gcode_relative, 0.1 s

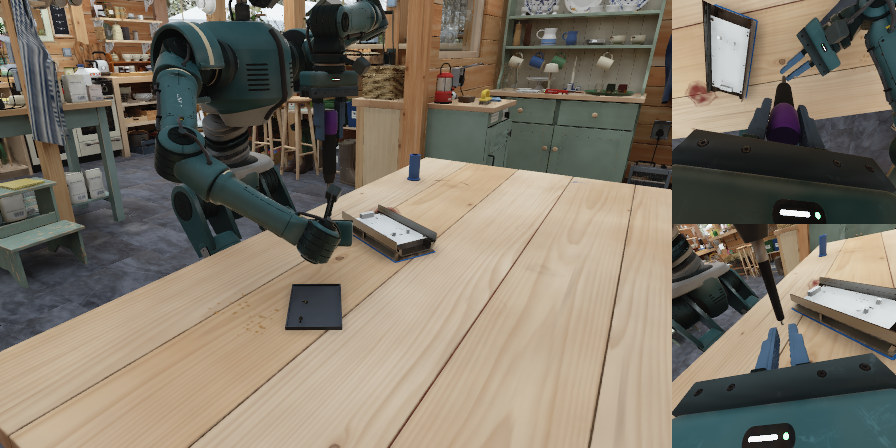R 414 -169 79, -49 84 -23, 87 50 0, 14. L 411 -158 279, 0 0 -100, -39 -92 0, 35. Base. Camera 939 -918 436, -52 77 -36, 83 56 0

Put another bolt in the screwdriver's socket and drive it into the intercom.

T1 G91 G1 X2.7 Y-4.2 Z1.1 A-1.0 B0.6 C-0.5 S14.3
T2 G91 G1 X5.9 Y5.0 Z2.5 A-0.1 B0.2 C-1.2 S0.0
